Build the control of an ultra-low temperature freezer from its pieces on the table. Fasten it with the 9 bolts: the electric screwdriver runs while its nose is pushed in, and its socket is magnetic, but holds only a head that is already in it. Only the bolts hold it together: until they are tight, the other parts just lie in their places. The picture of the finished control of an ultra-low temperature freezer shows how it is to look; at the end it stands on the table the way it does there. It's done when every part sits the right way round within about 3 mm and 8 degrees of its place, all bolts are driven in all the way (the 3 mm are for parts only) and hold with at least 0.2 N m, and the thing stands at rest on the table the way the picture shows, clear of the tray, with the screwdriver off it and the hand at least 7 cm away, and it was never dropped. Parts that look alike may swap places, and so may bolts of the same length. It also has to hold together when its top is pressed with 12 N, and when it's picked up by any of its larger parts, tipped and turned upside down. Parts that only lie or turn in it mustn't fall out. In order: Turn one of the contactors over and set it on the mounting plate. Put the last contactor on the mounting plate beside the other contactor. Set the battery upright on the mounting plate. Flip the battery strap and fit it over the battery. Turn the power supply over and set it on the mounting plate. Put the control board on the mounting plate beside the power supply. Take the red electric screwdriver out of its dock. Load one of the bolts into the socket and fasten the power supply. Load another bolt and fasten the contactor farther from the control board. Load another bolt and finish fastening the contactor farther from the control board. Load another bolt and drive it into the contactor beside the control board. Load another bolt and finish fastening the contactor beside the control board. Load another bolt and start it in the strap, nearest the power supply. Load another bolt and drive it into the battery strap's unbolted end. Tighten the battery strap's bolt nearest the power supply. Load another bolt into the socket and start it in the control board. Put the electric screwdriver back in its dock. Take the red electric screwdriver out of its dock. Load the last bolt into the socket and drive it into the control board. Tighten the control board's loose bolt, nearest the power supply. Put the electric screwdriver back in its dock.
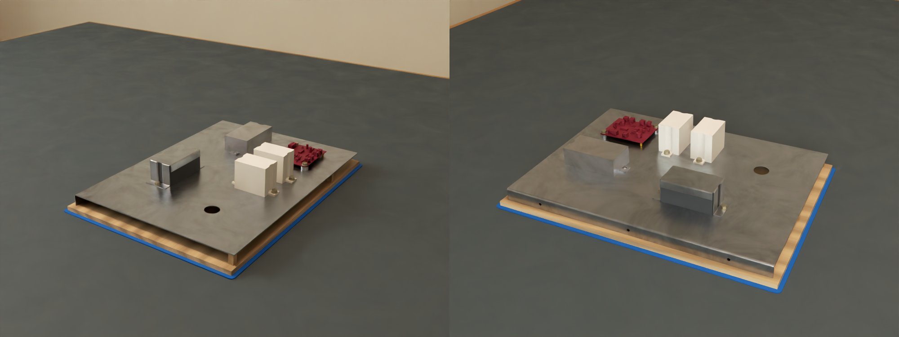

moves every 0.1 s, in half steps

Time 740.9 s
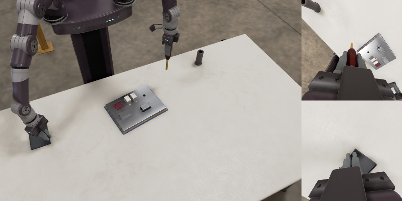C553 R377794414524597491463500407007e371688467 L531738514501600499468499405030e507619536

L587490571502470498500
L585492572502480498500
L585494572500488498500
L586496574
L586498576
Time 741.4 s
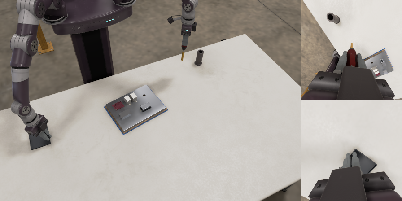C553 R377794414524597491463500407007e371688467 L555738533502600499481499402030e520621549

L588500575
L587498573
L585496572
L580496569
L570496560
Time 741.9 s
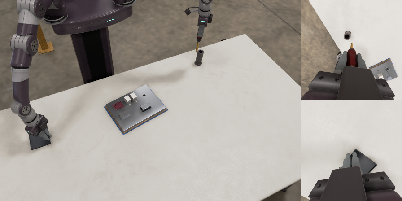C553 R377794414524597491463500407007e371688467 L577738551502600499481499402030e531627561

L553496546
L533498528
hold
L503496503
hold
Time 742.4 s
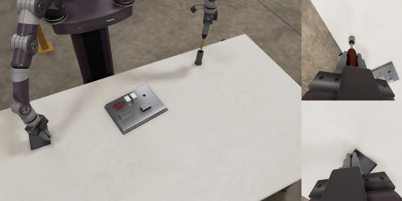C553 R377794414524597491463500407007e371688467 L584738555502600500481500402030e534631565

hold
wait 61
L498500500
L496514501
L496532501502500500500
L498550500
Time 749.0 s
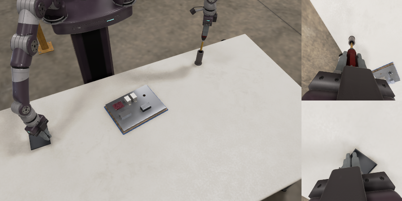C553 R377794414524597491463500407007e371688467 L583742555502600500481501402030e536633564

L498562498
L498568500
L498568502
L498558502
L496546501
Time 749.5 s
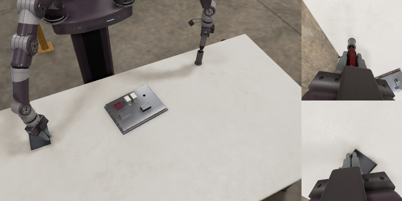C553 R377794414524597491463500407007e371688467 L583760555502600501481501402030e542646563

L496532501
L498520500
L498510502
L498504502
L498500500
